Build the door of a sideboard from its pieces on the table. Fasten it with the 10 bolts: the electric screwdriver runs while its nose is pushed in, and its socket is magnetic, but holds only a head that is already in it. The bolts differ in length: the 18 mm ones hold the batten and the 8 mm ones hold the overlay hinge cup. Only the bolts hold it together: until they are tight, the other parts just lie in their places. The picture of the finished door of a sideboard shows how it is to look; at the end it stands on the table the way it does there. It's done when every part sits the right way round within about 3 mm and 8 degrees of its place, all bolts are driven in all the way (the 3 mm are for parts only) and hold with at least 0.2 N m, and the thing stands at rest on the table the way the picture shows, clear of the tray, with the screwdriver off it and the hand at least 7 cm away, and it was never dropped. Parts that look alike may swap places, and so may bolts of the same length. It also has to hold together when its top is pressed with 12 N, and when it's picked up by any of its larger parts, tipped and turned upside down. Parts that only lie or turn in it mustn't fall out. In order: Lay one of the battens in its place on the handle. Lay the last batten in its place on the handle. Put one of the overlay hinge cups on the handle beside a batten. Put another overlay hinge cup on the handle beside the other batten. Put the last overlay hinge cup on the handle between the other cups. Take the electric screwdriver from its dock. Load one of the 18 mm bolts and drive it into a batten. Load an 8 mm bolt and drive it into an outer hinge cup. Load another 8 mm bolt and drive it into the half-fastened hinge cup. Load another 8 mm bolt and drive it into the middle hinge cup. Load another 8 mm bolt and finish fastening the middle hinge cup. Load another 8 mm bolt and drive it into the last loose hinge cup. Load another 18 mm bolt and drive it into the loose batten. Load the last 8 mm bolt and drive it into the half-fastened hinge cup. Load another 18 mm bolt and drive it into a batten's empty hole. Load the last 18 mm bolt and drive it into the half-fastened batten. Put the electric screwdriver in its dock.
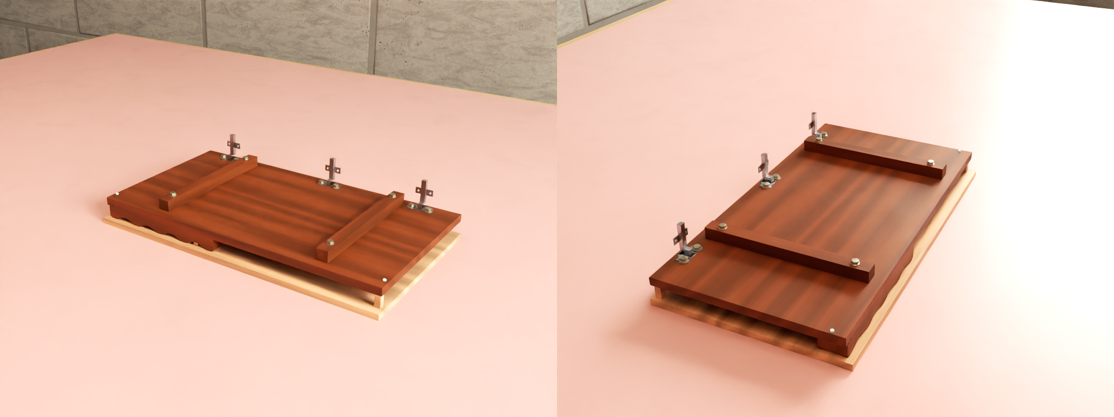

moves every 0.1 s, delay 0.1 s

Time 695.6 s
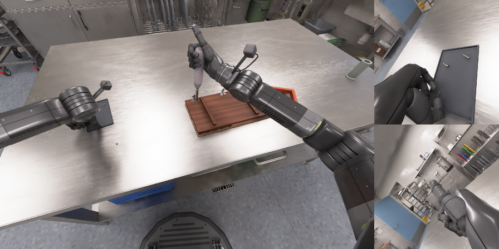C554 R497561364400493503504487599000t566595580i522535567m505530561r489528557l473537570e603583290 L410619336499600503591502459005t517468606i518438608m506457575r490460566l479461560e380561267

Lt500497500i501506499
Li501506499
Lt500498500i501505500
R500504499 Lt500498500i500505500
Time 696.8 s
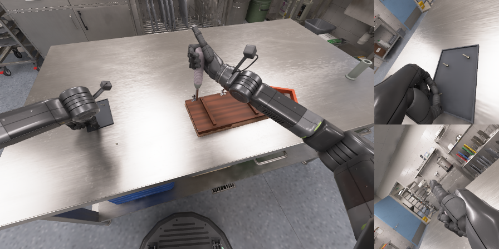C554 R497561364400493503503487599000t566595580i522535567m505530560r489528557l473536570e603583290 L410619336499600503591502459000t517462606i519449608m507457573r490460565l479461558e380561267

Lm500500499
hold
hold
hold
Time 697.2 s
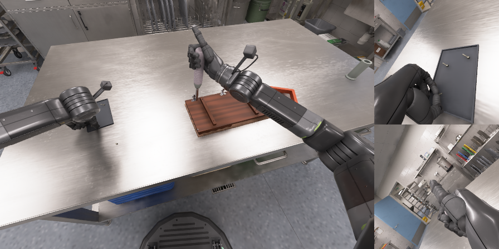C555 R494562363400493504505487599000t566595580i522535567m505530560r489528557l473536570e598584287 L406621337499600503590502457000t517462606i519449608m507457571r491460563l479461557e375562268

hold
L500497499
L500494499
L500492499
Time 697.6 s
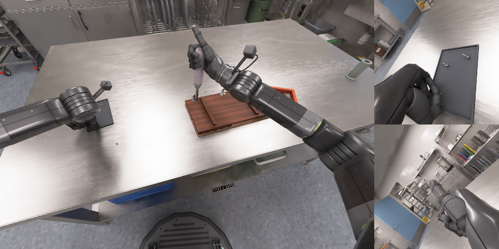C555 R494562364400493504505487599000t566595580i522535567m505530560r489528557l473536570e598584288 L406621337499600503590502457000t517462606i519449608m507457571r491460563l479461557e375562268

L500491499
hold
hold
L501499500t501499500
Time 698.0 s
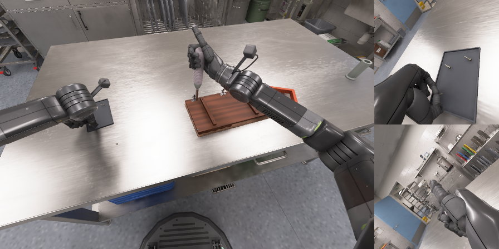C554 R497561364400493502503487599000t566595580i522535567m505530560r489528557l473536570e603583290 L410617336499600503591502459000t517462606i519449608m507457571r491460563l479461557e379560266

hold
hold
hold
hold
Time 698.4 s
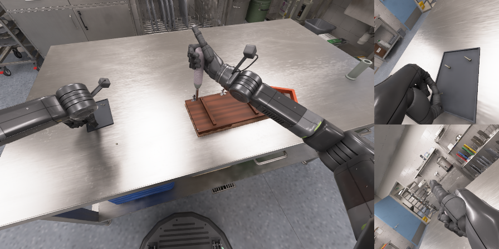C554 R497561364400493502503487599000t566595580i522535567m505530560r489528557l473536570e603583290 L410617336499600503591502459000t518462606i519449608m507457571r491460563l479461557e379560266

hold
hold
hold
hold
